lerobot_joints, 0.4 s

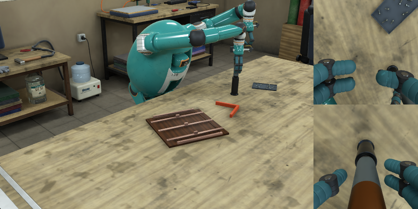R joints 132 19 -77 74 -78 91 -51, 461 141 160, 1 0 -100, 70 -71 0, 48, tips 0 -33 145, 12 32 147, -12 32 147. L joints 124 99 -67 119 -63 103 30, 401 311 258, 0 0 -100, 93 -37 0, 23, tips 0 20 130, 12 -19 130, -12 -20 131. Torso joints 367. Base. Camera 1552 -1543 813, -66 63 -41, 69 72 -1
{"right_j1.pos": 131.5, "right_j2.pos": 19.1, "right_j3.pos": -77.5, "right_j4.pos": 73.7, "right_j5.pos": -77.6, "right_j6.pos": 91.0, "right_j7.pos": -51.4, "right_grip.pos": 38, "right_thumb_x.pos": 0.0, "right_thumb_y.pos": -33.0, "right_thumb_z.pos": 145.5, "right_index_x.pos": 11.5, "right_index_y.pos": 31.7, "right_index_z.pos": 146.8, "right_middle_x.pos": -11.5, "right_middle_y.pos": 32.0, "right_middle_z.pos": 146.9, "left_j1.pos": 124.0, "left_j2.pos": 99.2, "left_j3.pos": -67.3, "left_j4.pos": 118.7, "left_j5.pos": -63.4, "left_j6.pos": 103.4, "left_j7.pos": 30.2, "left_grip.pos": 18, "left_thumb_x.pos": 0.0, "left_thumb_y.pos": 20.4, "left_thumb_z.pos": 129.6, "left_index_x.pos": 11.5, "left_index_y.pos": -19.2, "left_index_z.pos": 130.4, "left_middle_x.pos": -11.5, "left_middle_y.pos": -19.6, "left_middle_z.pos": 130.9, "t1.pos": 367.2, "forward.pos": 0.0, "left.pos": 0.0, "turn_left.pos": 0.0}

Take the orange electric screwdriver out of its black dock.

{"right_j1.pos": 130.7, "right_j2.pos": 19.0, "right_j3.pos": -78.0, "right_j4.pos": 74.3, "right_j5.pos": -78.2, "right_j6.pos": 90.1, "right_j7.pos": -51.1, "right_grip.pos": 38, "right_thumb_x.pos": 0.0, "right_thumb_y.pos": -33.0, "right_thumb_z.pos": 145.5, "right_index_x.pos": 11.5, "right_index_y.pos": 32.0, "right_index_z.pos": 146.8, "right_middle_x.pos": -11.5, "right_middle_y.pos": 32.3, "right_middle_z.pos": 146.9, "left_j1.pos": 124.0, "left_j2.pos": 99.2, "left_j3.pos": -67.4, "left_j4.pos": 118.7, "left_j5.pos": -63.5, "left_j6.pos": 103.4, "left_j7.pos": 30.3, "left_grip.pos": 18, "left_thumb_x.pos": 0.0, "left_thumb_y.pos": 19.6, "left_thumb_z.pos": 129.6, "left_index_x.pos": 11.5, "left_index_y.pos": -18.7, "left_index_z.pos": 130.3, "left_middle_x.pos": -11.5, "left_middle_y.pos": -19.9, "left_middle_z.pos": 131.0, "t1.pos": 367.2, "forward.pos": 0.1, "left.pos": -0.2, "turn_left.pos": 0.0}
